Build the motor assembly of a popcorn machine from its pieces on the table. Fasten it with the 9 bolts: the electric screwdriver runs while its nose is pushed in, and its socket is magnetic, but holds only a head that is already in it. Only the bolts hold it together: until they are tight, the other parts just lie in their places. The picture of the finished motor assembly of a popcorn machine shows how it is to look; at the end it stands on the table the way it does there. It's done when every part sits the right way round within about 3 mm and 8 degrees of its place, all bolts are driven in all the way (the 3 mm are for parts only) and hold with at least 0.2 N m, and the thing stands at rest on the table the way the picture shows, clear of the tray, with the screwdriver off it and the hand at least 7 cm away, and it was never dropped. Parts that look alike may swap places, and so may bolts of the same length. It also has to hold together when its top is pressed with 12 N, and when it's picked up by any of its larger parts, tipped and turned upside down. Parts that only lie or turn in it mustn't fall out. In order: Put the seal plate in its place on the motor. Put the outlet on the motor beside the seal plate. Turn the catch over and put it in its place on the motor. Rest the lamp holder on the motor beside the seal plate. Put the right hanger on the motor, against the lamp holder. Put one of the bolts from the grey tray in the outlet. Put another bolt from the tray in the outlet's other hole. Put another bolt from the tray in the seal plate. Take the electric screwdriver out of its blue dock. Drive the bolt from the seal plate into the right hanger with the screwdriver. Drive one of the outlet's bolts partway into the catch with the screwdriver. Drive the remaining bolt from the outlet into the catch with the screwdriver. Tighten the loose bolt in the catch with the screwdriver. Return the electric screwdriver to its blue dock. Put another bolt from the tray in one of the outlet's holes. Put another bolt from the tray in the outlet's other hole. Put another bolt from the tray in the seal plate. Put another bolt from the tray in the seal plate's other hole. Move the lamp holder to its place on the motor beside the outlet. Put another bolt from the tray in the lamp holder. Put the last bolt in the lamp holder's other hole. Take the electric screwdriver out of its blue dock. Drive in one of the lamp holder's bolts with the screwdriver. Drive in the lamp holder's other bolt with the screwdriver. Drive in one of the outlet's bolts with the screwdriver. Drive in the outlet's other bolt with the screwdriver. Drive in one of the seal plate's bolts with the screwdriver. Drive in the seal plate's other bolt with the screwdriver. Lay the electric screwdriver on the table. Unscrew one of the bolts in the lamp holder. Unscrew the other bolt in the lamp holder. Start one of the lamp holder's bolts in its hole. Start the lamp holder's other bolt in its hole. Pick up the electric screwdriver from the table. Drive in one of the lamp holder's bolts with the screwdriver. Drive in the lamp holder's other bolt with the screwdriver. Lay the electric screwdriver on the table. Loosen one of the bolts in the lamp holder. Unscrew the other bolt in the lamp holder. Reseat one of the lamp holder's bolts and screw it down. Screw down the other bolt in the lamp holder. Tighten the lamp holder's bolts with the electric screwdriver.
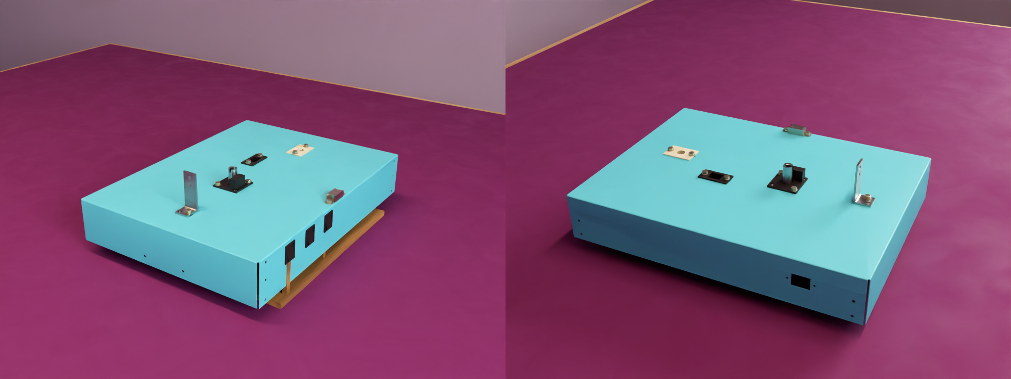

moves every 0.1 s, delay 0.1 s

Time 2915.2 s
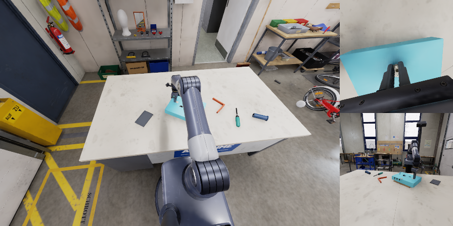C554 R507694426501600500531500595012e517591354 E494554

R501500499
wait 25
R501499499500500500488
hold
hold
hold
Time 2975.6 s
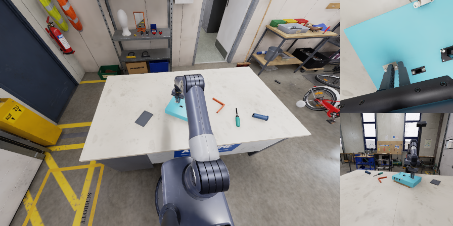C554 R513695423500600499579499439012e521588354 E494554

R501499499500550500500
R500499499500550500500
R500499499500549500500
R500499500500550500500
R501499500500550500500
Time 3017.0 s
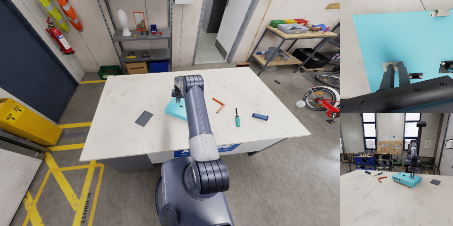C554 R513695424501600499598498479013e520589355 E494554

R501511499497500500500
R500511499497501501500
R501511498498501502500
R501511498500500502500
R501511498502500501500
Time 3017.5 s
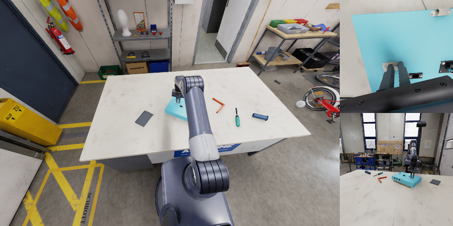C554 R513695424499600497598501479012e521590355 E494554

R501511498503500499500
R501511498503500497500
R501511498502500496500
R501511498500500496500
hold
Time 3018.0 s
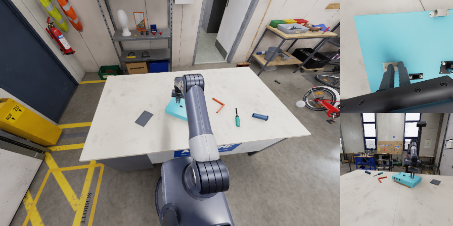C554 R513695424502600502598499479013e520587354 E494554

R501511498497500499500
R500511498496500500500
hold
R500512498499500501500
hold
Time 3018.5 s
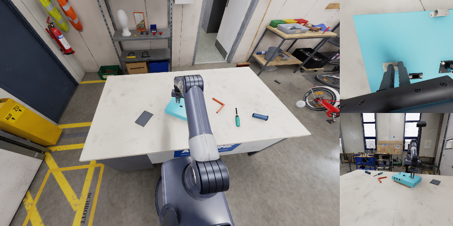C554 R513695424501600499598499479012e520589355 E494554

R500511498500500501500
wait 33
R500511498
R500510498
R500506499
R500503499
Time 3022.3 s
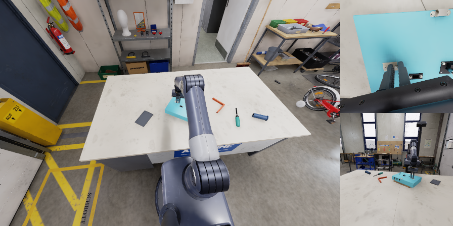C554 R513695424500600500598500479012e521588354 E494554

R500501499
R500499499
R500497499
R500496499
hold
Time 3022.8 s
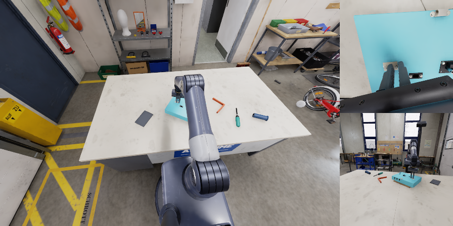C554 R513695423500600499598499479013e521588354 E494554

hold
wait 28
R501499499500500500487
hold
hold
hold
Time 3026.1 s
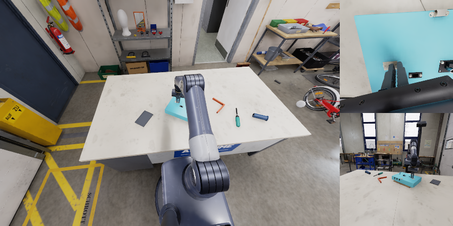C554 R513694423500600499598499479006e521588353 E494554

hold
hold
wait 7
R500500499
R500500499500501500500
R500500499500514500500
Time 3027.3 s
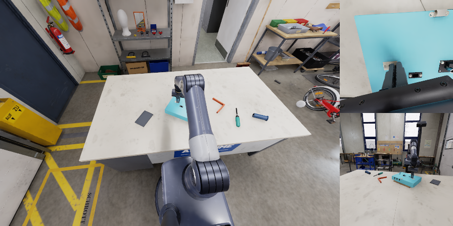C554 R513694423500600499598499479005e521587353 E494554

R501500499500533500500
R501500499500543500500
R501500499500545500500
R501500499500545500500
R500500499500546500500
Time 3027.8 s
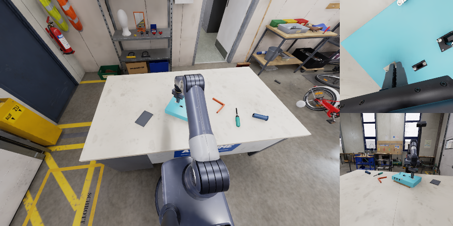C554 R513694423500600499563499423005e521588353 E494554

R500500499500545500500
R500500499500545500500
R500500498500546500500
R500500498500546500500
R500500498499545500500
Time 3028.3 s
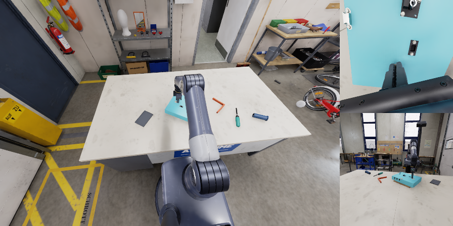C554 R513694423500600499489499401005e521587353 E494554

R500500498499546501500
R501500498500546501500
R501500498500545500500
R501500498499546500500
R501500498499545500500
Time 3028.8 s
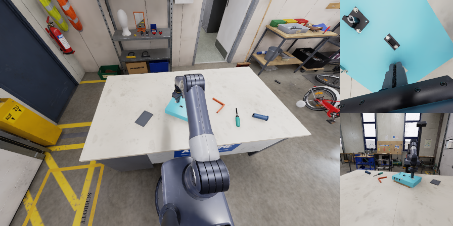C554 R513694423499600500413499451005e521587353 E494554

R501500499499546500500
R500500499500545500500
R500500499500545500500
R500500499500545500500
R500500498500546500500
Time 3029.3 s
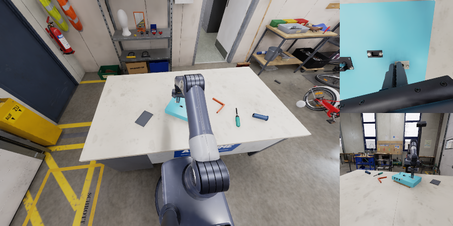C554 R513694423500600500404500527005e521587353 E494554

R500501498500545500500
R501500498500545501500
R501500498500545501500
R500500498500532500500
hold
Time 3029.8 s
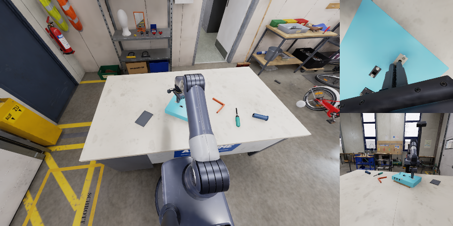C554 R513694423500600500464499593005e521587353 E494554

R500500499499502500500
hold
hold
hold
hold
hold
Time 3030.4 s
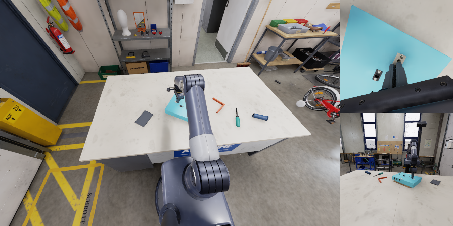C554 R513694423500600500469500595005e521588353 E494554

hold
hold
hold
hold
R500499499
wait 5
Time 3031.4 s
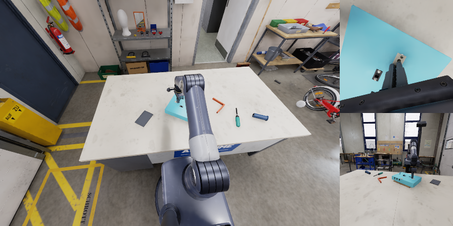C554 R513694423500600500469500595005e521587353 E494554

hold
hold
hold
hold
hold
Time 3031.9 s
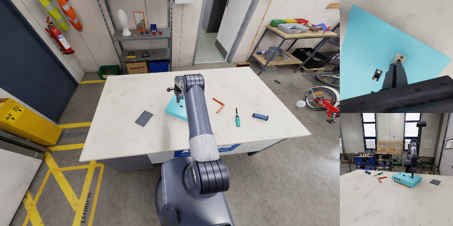C554 R513694423500600500469500595005e521587353 E494554

hold
hold
hold
hold
hold
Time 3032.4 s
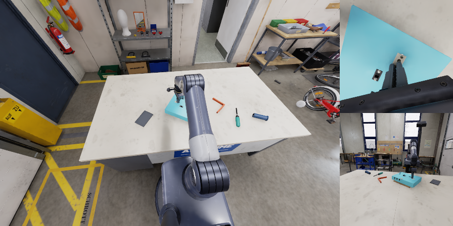C554 R513694423500600500469500595005e521587353 E494554

hold
hold
hold
hold
hold
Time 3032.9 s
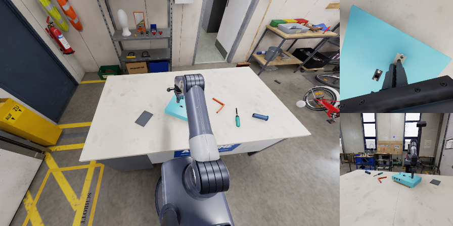C554 R513694423500600500469500595005e521587353 E494554

hold
hold
hold
hold
hold
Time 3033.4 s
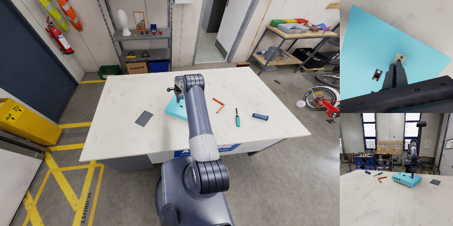C554 R513694423500600500469500595005e521587353 E494554

hold
hold
hold
hold
hold
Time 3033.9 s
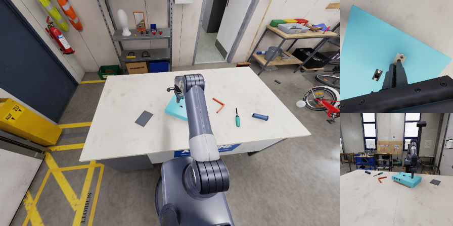C554 R513694423500600500469500595005e521588353 E494554

hold
hold
hold
hold
hold
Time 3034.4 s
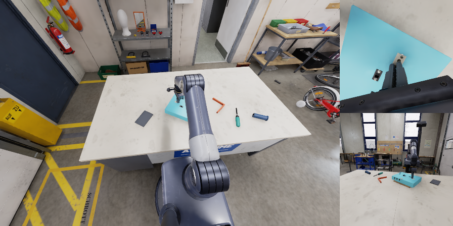C554 R513694423500600500469500595005e521588353 E494554

hold
hold
hold
hold
hold
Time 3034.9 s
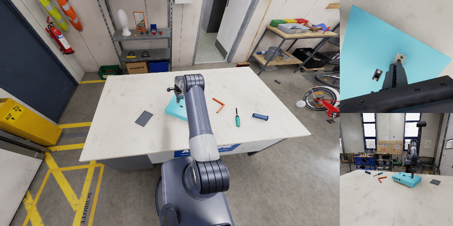C554 R513694423500600500469500595005e521588353 E494554

hold
hold
hold
hold
hold
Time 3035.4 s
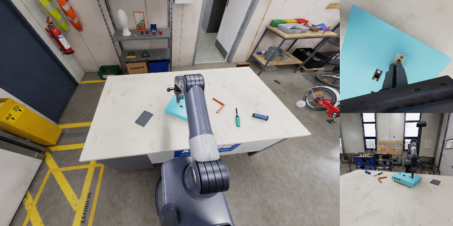C554 R513694423500600500469500595005e521588353 E494554

hold
hold
hold
hold
hold
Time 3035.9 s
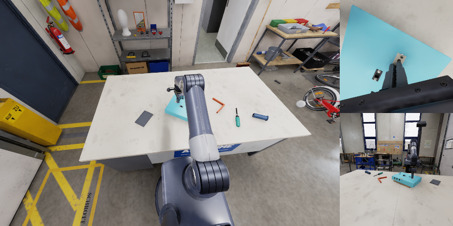C554 R513694423500600500469500595005e521588353 E494554

hold
hold
hold
hold
R500498499500500500515
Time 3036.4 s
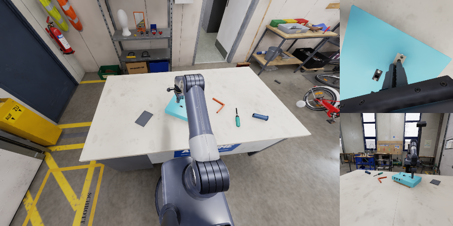C554 R513694423500600500469500595005e521588353 E494554

R500498499500500500508
hold
hold
R501500499501499501500
R501500499501483501500
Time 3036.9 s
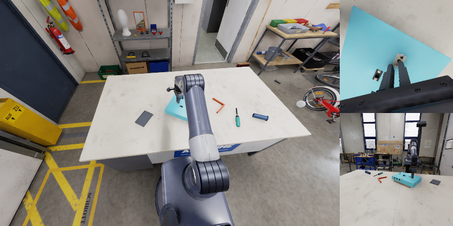C554 R513694423500600500469500595013e521587353 E494554

R500499499500463500500
R500499500500453500500
R500499500500451500500
R501499499500450500500
R501500498500450500500
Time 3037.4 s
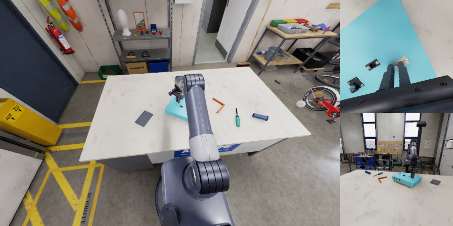C554 R513694423499600500418499557013e521587353 E494554

R501500499500451500500
R501500499500451500500
R500499499500450500500
R500498499500450500500
R500498499500450500500
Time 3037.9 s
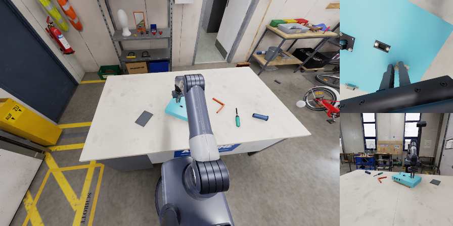C554 R513694423499600499410499457013e521588353 E494554

R500499499500450500500
R500499500500451500500
R500499499500450500500
R500499499501450500500
R500499499501451500500
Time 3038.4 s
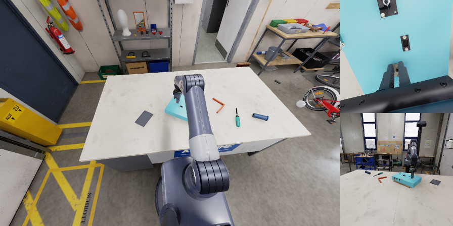C554 R513694423500600498483498401013e521588353 E494554

R501499499500450500500
R501499499500451500500
R501499499500450500500
R501499499500450500500
R501499499500450500500
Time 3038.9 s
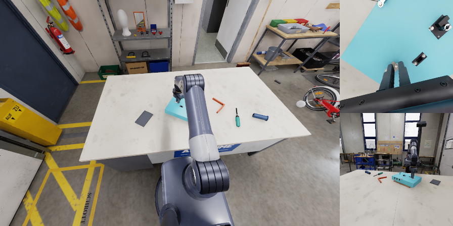C554 R513694423500600499570499429013e521587353 E494554

R501500499500451500500
R500500499500467500500
R500499499500487500500
hold
R501499499
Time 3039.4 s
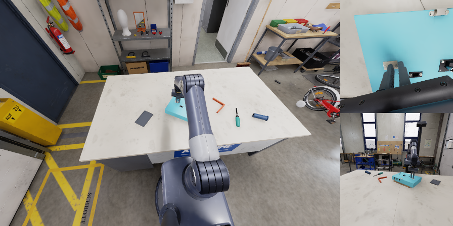C554 R513694423501600499598499479013e520587353 E494554

hold
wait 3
R501501500
R501503500
R500503499
R500502499
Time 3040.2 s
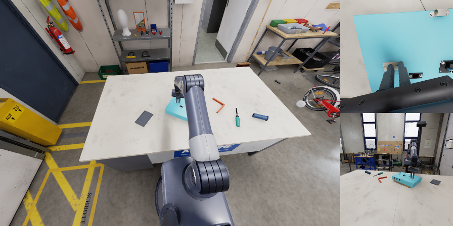C554 R513695423501600499598499479013e521588354 E494554

hold
hold
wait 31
R500503499
R500504499
R500507499
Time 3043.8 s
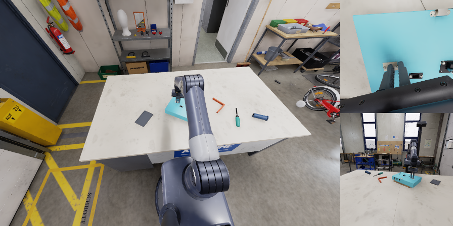C554 R513695423501600499598499479012e521588354 E494554

R500510500499500499500
R500511499499500498500
R501512499499500498500
R501512499498500499500
R500512499497500501500
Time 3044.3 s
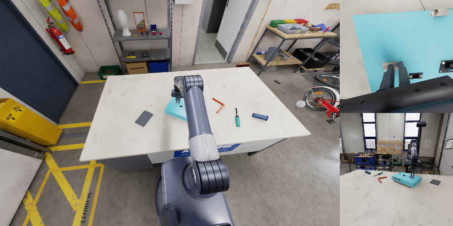C554 R513695424502600499598498479012e520589355 E494554

R501512499497500502500
R501512499499500502500
R501512499501500501500
R501511499503500500500
R501511499504500498500
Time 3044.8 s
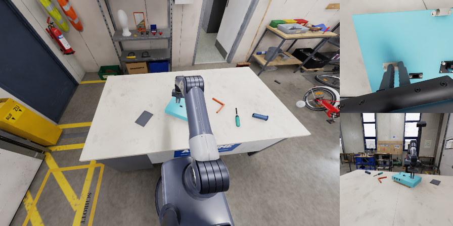C554 R513695424499600498598501479013e521589355 E494554

R500511499503500497500
R500511499501500496500
hold
R501511499498500498500
R501512499497500499500
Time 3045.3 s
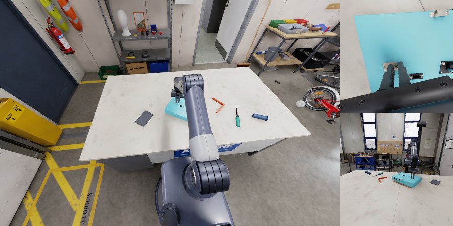C554 R513695424502600501598498479012e520588354 E494554

R501512499497500500500
hold
R501512499500501501500
hold
R501512499500500500500
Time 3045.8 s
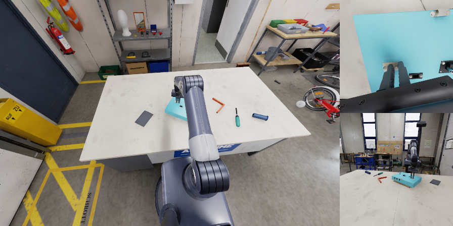C554 R513695424500600499598499479013e521589355 E494554

R501512499500500500500
hold
hold
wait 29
R501509498
R501505498
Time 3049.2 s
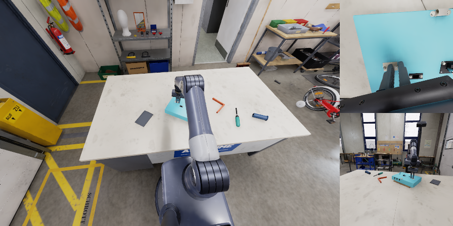C554 R513695424500600500598500479013e521589355 E494554

R501502498
R501500498
R501498499
R500497499
R500497499
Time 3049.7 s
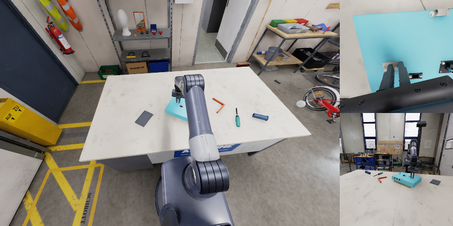C554 R513695423500600499598499479013e521588354 E494554

R500498499
hold
hold
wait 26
R501499499500500500487
hold
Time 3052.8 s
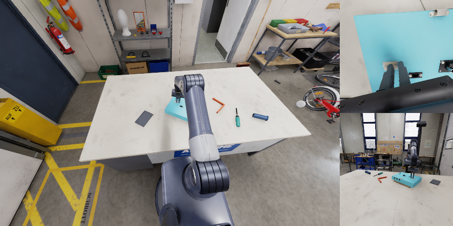C554 R513695423500600499598499479010e521588353 E494554

hold
hold
hold
hold
hold
